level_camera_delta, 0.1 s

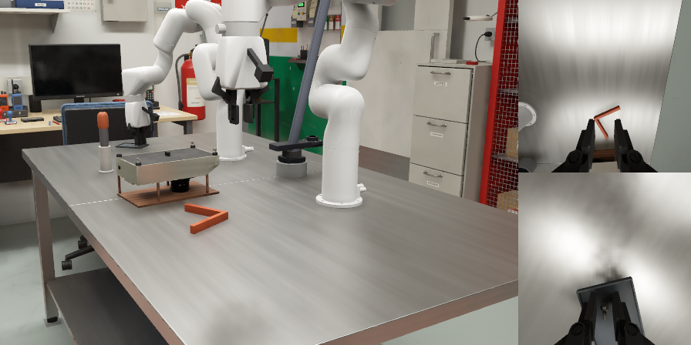R -488 404 2271, 10 99 -6, -48 0 -88, 21. L -37 148 1153, 0 100 0, -87 0 -50, 25. Camera 439, 0 23 97, 100 0 0

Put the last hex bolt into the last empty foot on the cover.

R500503500 L500500500500500500500
